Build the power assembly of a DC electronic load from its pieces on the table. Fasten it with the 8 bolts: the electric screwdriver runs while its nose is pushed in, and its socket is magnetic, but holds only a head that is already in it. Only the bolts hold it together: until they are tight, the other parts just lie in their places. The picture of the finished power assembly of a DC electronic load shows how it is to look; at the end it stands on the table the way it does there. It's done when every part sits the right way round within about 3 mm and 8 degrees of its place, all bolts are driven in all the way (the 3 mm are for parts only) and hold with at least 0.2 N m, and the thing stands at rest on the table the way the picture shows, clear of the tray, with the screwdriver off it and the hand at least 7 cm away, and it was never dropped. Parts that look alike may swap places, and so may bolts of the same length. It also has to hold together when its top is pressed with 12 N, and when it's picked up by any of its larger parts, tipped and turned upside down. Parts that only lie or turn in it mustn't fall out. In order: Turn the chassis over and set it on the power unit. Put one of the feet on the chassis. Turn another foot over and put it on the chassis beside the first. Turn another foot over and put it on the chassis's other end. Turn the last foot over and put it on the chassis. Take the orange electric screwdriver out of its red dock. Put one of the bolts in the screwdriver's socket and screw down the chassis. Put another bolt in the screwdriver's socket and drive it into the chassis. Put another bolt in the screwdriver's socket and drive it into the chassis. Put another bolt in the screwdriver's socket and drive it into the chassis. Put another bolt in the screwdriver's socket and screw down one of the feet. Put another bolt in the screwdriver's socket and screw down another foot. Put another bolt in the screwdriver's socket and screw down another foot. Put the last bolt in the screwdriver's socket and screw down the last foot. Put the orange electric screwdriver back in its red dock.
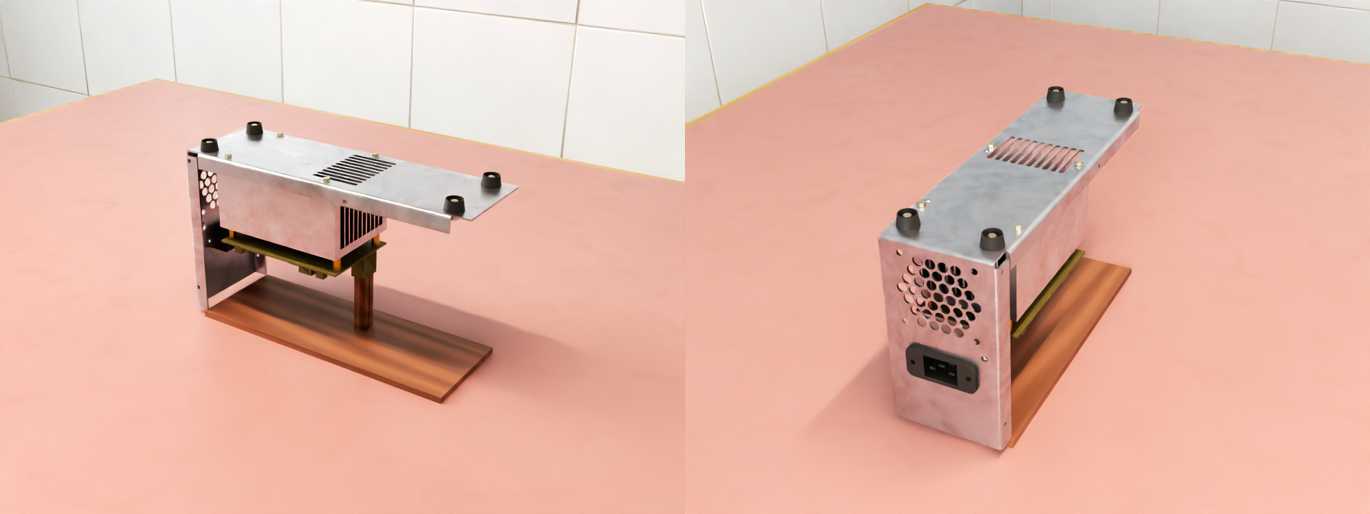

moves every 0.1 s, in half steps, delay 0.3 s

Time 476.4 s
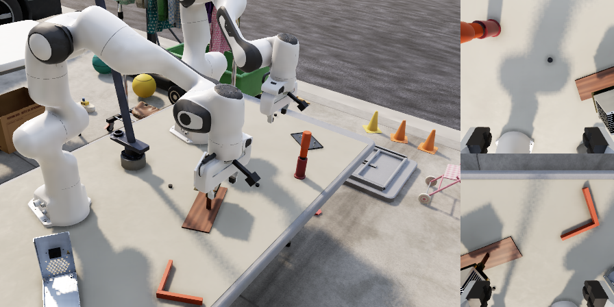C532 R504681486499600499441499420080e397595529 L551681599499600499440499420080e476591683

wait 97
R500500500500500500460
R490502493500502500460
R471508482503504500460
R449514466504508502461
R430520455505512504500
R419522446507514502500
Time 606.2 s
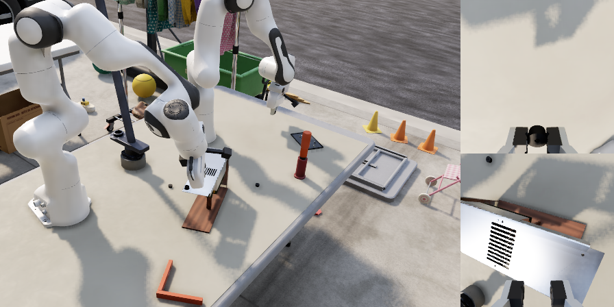C532 R490699534527590535502536407022e381591543 L563737717484596477462473412015e506596695

R533482517533502477500 L473468395473514511500
R531482517534502479500 L474468397473512511500
R529482518534502479500 L474466397473512511500
R526482518534502479500 L474466397473512508500
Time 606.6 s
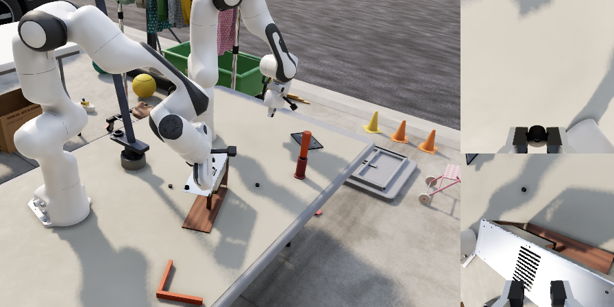C532 R497696538541574554508556418022e385592540 L557730695474590464456456422015e498593689

R525482516534502479500 L474466397473512508500
R523480517534502479500 L473466395472512509500
R522482519534502479500 L473464395470510507500
R522482519534502479500 L471464396472510506500
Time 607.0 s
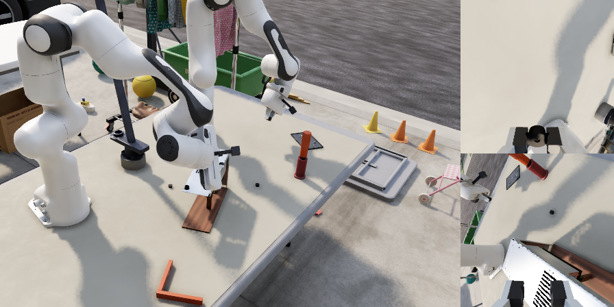C532 R503692541551552569517572433022e390593537 L552723674465580452453440435015e492592686

R523482520534500479500 L471462396472508506500
R529482528531500481500 L472462398470508507500
R536484538528500484500 L473462399469508506500
R536490543520500487500 L473462399469508506500
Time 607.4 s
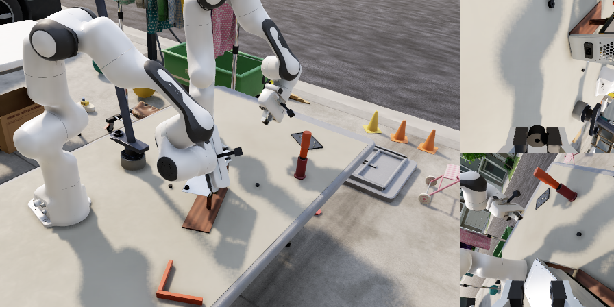C532 R508688545558526577528582451022e396594533 L546716652456568441452427452015e489591683

R529496538 L475462398471508505500
R518498527504500499500 L475464398471506505500
L477462397471504505500
L475462395469504506500
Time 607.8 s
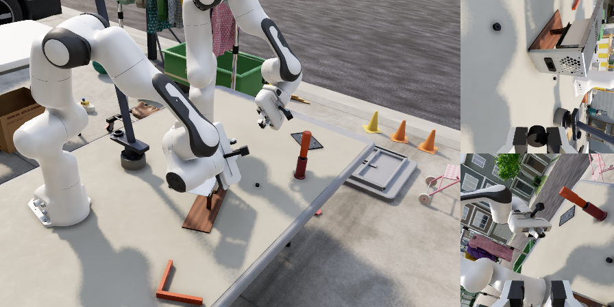C532 R515685552560504580539586467022e404598530 L540708631450553432453417470015e488591681

L475464398469504506500
L475466398471504505500
L475464398470502503500
L474464397470502503500
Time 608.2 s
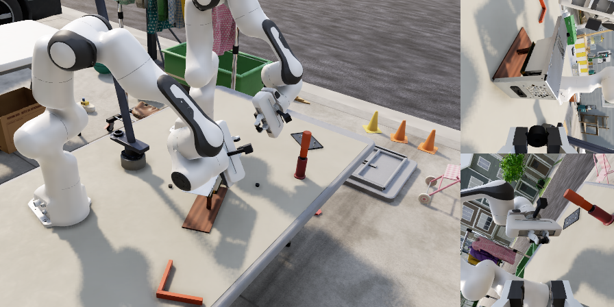C532 R517685555560502580539587469022e406598530 L535701610445537426454412490015e490591678

L475466398471502505500
L475464398471500505500
L475464398471500505500
L472472408477498503500
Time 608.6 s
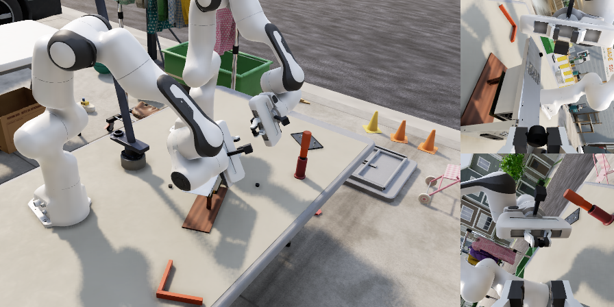C532 R517685555560502580539587469022e405598530 L530694589441520422457410510015e494593674

L469482420484498502500e524512479
L470490438491498502500
L474496452
L484500472498498501500
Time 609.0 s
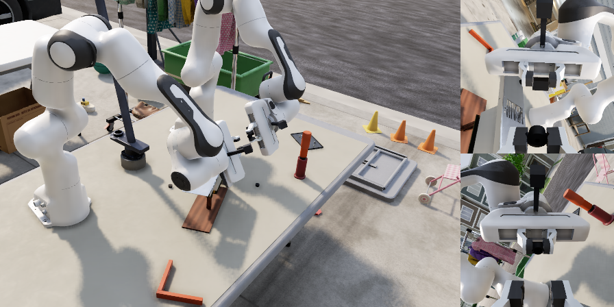C532 R517685555560502580539587469022e405598530 L524687569440503420459413527015e500595668

L493502488
hold
hold
hold
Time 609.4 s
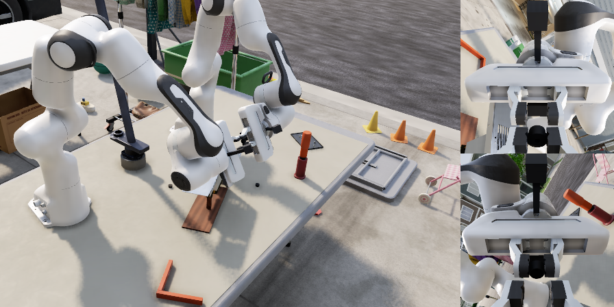C532 R517685555560502580539587469022e405598530 L519686559440499420460414531015e502597665

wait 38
L505500506
L517504525502500499500
L529512538508500494500
L535528536517500487500
L532542526524502482500
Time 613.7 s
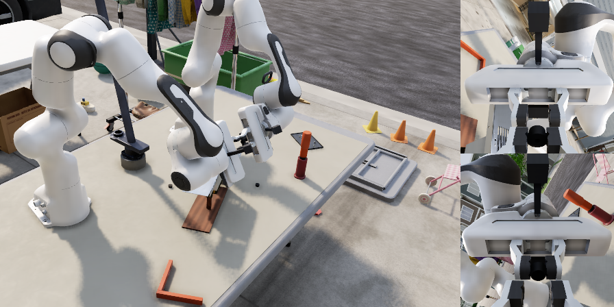C532 R517685555560502580539587469022e405598530 L519686559440499420460414531015e503597665

L531550517529500478500
L529552511530500477500
L527550509532500476500
L526550511533500477500
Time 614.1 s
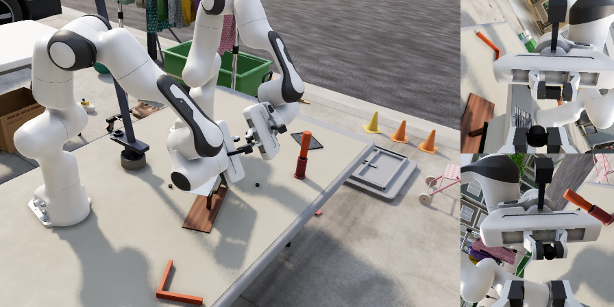C532 R517685555560502580539587469022e405598530 L526691566441512420453415522015e502596667

L526548511530500477500
L526548511530500477500
L526548511530500477500
L526548511532500476500
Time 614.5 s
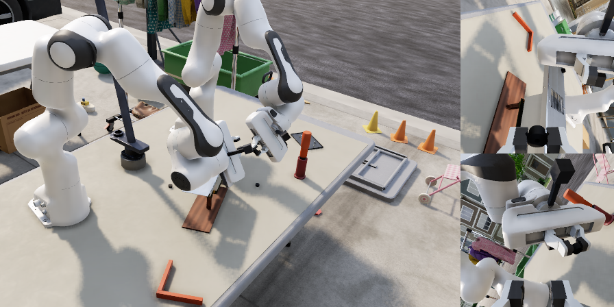C532 R517685555560502580539587469022e405598530 L532702568445538426440420504015e502596666

L527550512532500476500
L527550512530500477500
L525550513530498477500
L525548513530500477500
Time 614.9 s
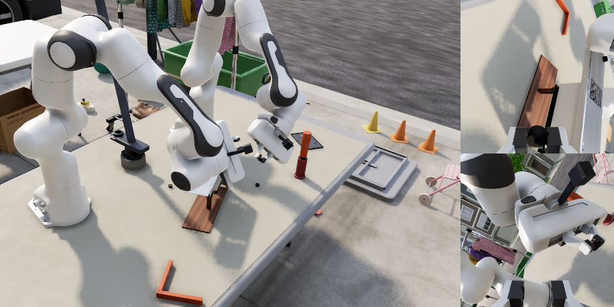C532 R517685555560502580539587469022e405598530 L537711571453562437428432488015e504597664

L524548512530500477500
L526550511530500477500
L526550511530500477500
L527550512530500477500
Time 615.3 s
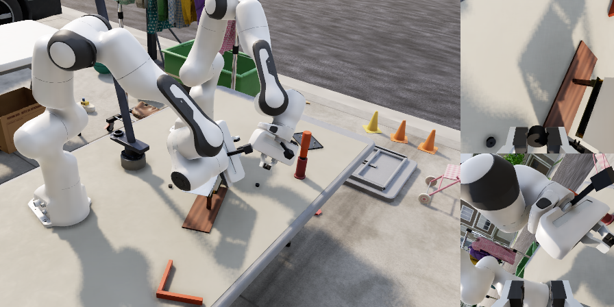C532 R517685555560502580539587469022e405598530 L543721574464580453418449475015e506599660

L527548512529500475500
L527548512529500475500
L528550514530500477500
L524554515530500480500
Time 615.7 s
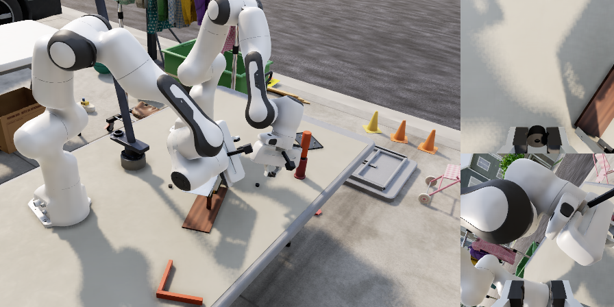C532 R517685555560502580539587469022e405598530 L549731576478593472412469465015e509603654

L516558511522500483500
L509556506515500486500
L505552504
L501540502503500498500
